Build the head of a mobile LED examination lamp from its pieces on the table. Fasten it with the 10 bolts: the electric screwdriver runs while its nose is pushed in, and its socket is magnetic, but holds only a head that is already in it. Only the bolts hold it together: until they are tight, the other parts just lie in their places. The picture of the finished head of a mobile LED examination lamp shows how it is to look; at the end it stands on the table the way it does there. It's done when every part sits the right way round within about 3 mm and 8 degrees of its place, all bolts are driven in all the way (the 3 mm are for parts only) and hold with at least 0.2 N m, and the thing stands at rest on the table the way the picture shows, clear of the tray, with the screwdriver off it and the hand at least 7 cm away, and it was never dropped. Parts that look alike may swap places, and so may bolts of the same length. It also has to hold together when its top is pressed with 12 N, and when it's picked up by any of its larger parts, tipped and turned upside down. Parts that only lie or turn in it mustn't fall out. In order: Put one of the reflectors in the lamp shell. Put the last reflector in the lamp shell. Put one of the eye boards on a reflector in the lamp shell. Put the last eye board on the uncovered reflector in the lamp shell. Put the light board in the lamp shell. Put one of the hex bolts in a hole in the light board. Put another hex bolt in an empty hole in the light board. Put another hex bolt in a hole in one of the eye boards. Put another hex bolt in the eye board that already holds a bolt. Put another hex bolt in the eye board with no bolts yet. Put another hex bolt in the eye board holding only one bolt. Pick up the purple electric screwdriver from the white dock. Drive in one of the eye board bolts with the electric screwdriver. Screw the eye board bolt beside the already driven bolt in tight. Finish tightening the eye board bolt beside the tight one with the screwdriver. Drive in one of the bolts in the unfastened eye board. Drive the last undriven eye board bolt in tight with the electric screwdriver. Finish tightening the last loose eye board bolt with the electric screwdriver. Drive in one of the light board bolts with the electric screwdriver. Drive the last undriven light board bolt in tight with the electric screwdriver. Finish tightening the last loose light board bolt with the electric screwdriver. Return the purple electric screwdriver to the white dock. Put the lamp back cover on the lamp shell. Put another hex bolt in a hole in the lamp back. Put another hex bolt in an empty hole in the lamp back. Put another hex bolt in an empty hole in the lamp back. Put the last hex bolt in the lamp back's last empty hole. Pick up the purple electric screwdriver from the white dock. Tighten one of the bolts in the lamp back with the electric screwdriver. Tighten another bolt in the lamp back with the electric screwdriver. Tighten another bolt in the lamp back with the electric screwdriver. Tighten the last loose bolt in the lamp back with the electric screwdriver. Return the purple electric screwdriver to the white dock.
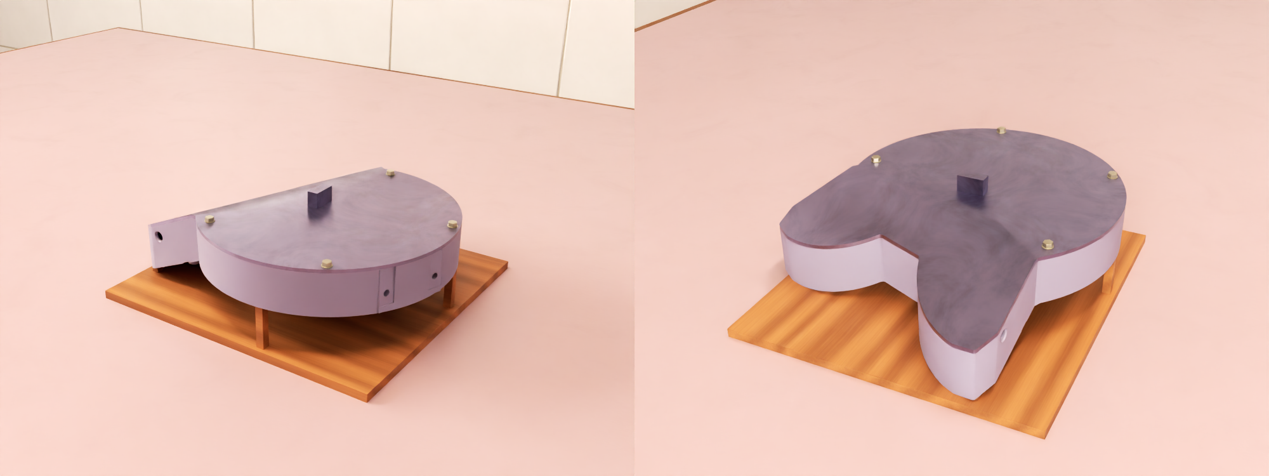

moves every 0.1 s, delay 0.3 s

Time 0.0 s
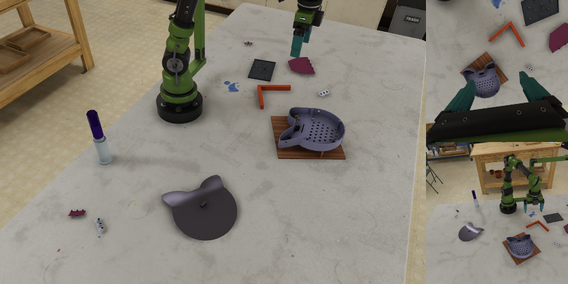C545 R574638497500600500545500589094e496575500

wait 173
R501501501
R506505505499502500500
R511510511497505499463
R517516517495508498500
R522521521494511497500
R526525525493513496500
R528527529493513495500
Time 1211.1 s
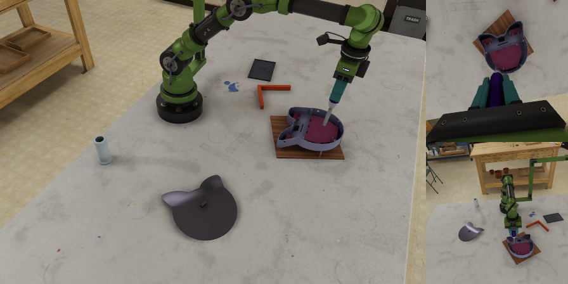C545 R594646446497600504548498587027e526596477

R503522502
R501518501
R500510500
hold
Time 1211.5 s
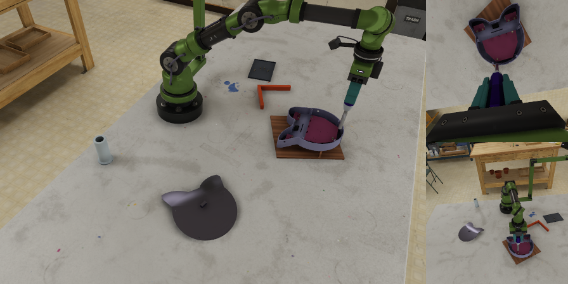C545 R603650447501600500547500588027e532602478

hold
hold
hold
R500500500
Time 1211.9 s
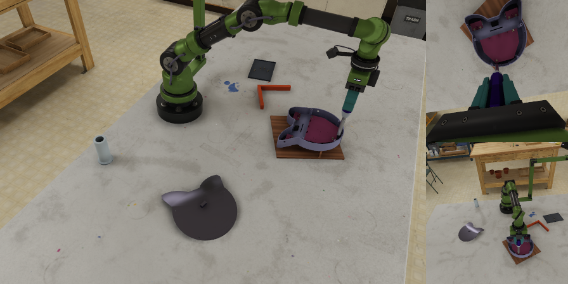C545 R604656447501600499546500589027e532601478

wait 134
R499499502498500500500
R499501508495500501500
R498502513492500501500
R498502516490500501500
R498502515489500501500
R498504514490500502500
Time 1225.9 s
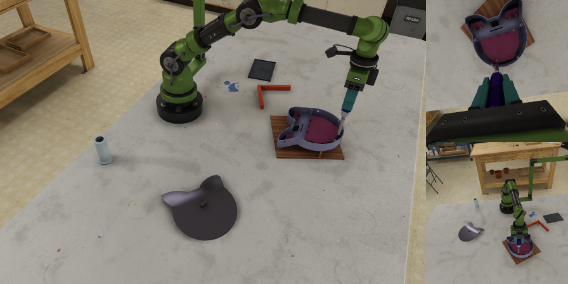C545 R604657449501600496546503589027e531600479

R498506510492500501500
R498508504
R499507499
hold
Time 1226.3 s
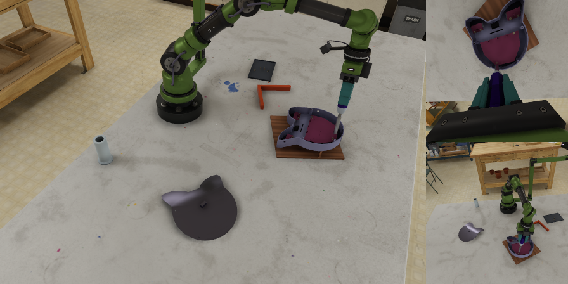C545 R603658455499598482546516587027e529595488

R500501500
hold
hold
hold
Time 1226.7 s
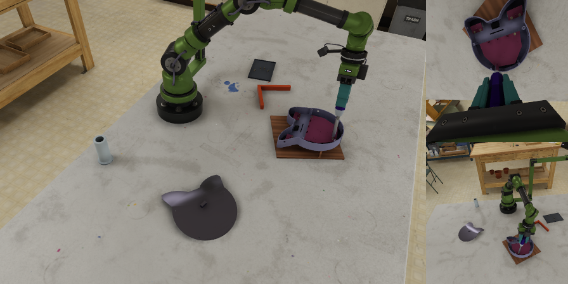C545 R602661456499597477546521586027e529595489

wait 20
R500500500
R500501500
R500501499
R500501499
R500500495504500500500
R499499489510500499500
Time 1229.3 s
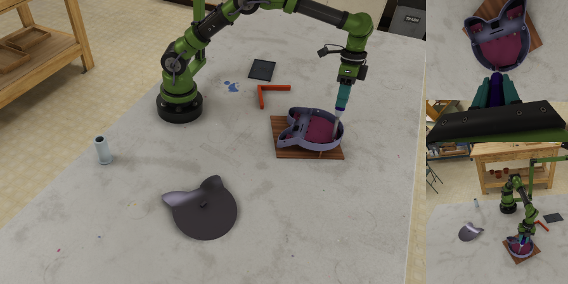C545 R602662456499597477546521586027e529595489

R498498485514500498500
R498498485515500498500
R498499490510500498500
R499500496504500499500
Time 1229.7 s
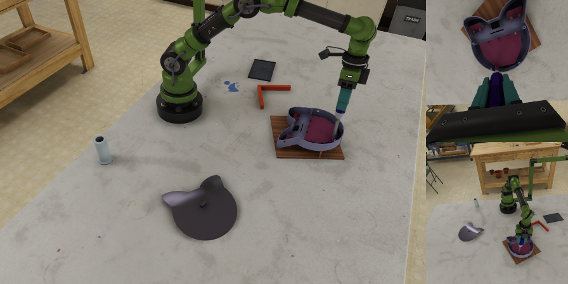C545 R602662453500599487546511588027e529596486

hold
hold
R500499500
hold
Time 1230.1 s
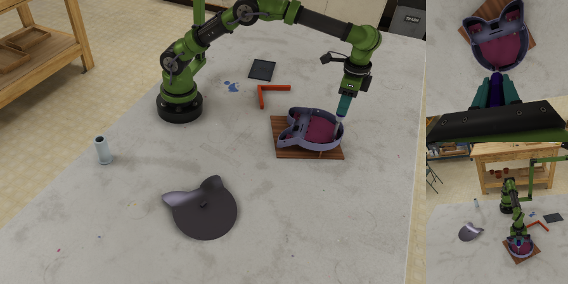C545 R602662449502600500546499589027e529598479

hold
hold
hold
hold
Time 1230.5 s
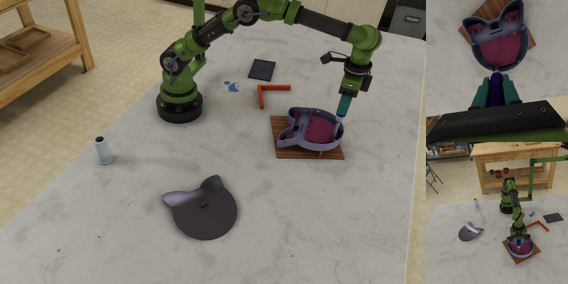C545 R602662449502600500546500589027e529598479

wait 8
R500500500
R500501499
R500501498
hold
R500501498
R500501497
hold
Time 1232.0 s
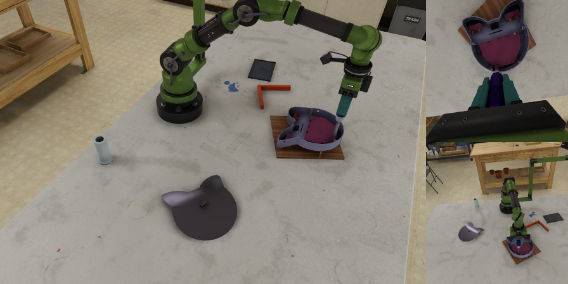C545 R602662449502600500546499589027e529598478

R500501498
R500500499
hold
hold
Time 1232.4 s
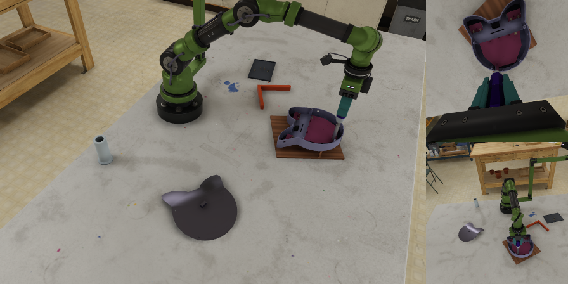C545 R601662448502600500546499589027e529599478

R500499500
R500499501
hold
hold
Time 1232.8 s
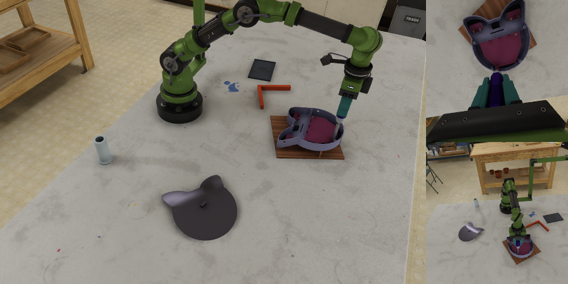C545 R601662448502600500546499589027e529599478

hold
hold
hold
hold
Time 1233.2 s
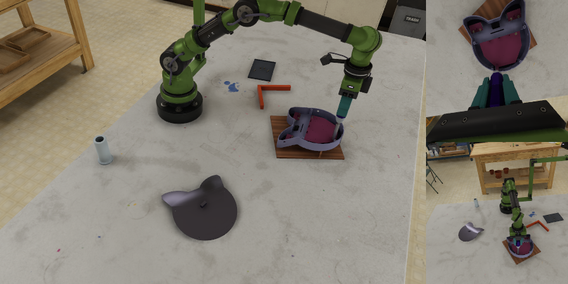C545 R601662448502600500546499589027e529598478

hold
hold
hold
hold
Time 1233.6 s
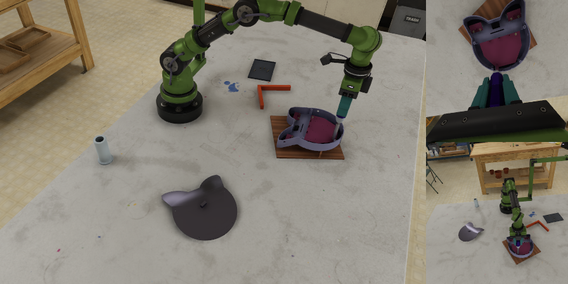C545 R601662448502600500546500589027e529598478

hold
hold
hold
hold
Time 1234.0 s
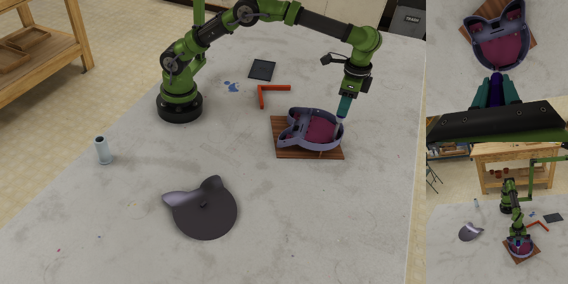C545 R601662448502600500546500589027e529598478

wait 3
R500500500
R500501500
R500504500
R500505499
hold
hold
R500504500
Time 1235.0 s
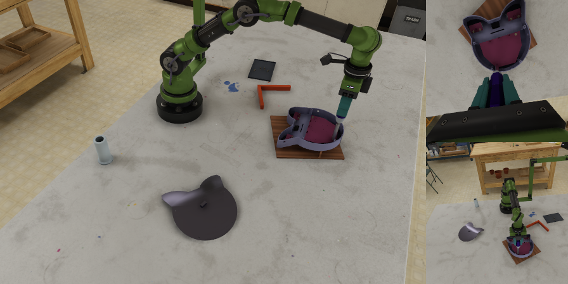C545 R601662448502600500546500589027e529598478

R500505500
hold
R501505500
hold
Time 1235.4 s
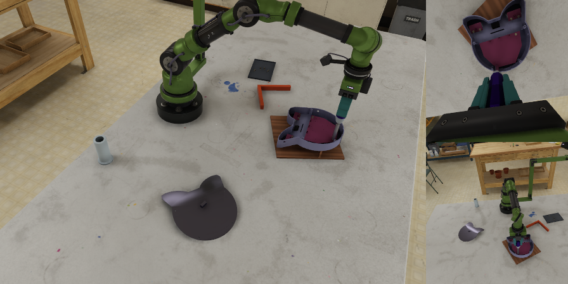C545 R601663448502600500546499589027e529599478

hold
R500504500
hold
hold
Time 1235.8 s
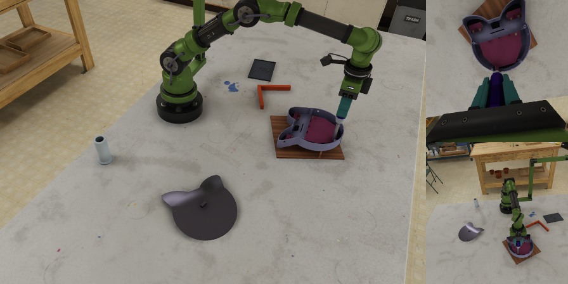C545 R602663448501600500546500589027e529599478

hold
hold
R500502500
R500501500
